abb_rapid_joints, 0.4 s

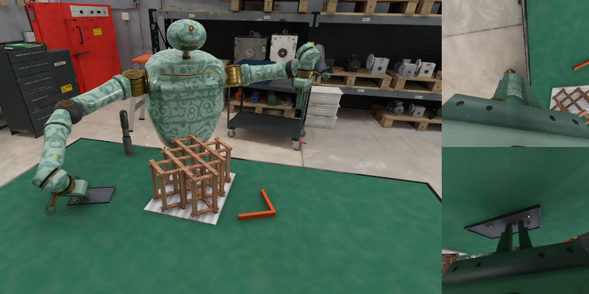R joints 91 59 -103 55 -117 129 151, 432 -493 20, -56 23 -80, -38 -92 0, 13. L joints 122 76 -86 106 158 -143 123, 440 419 274, 0 0 -100, 56 -83 0, 26. Torso joints 223. Base. Camera 1312 -309 628, -82 33 -47, 37 93 2
T_ROB_R: MoveAbsJ [91.1,58.5,-103.2,55.4,-116.6,128.8,150.9], vmax, fine, tool0;
T_ROB_R: g_MoveTo 13.2;
T_ROB_L: MoveAbsJ [122.3,76.3,-85.6,106.4,157.6,-143.1,123.2], vmax, fine, tool0;
T_ROB_L: g_MoveTo 26.3;
Set_torso [223.4];
Set_base [0.0,0.0,0.0];

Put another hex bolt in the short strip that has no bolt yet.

T_ROB_R: MoveAbsJ [90.7,58.1,-103.1,54.6,-116.3,128.5,150.8], vmax, fine, tool0;
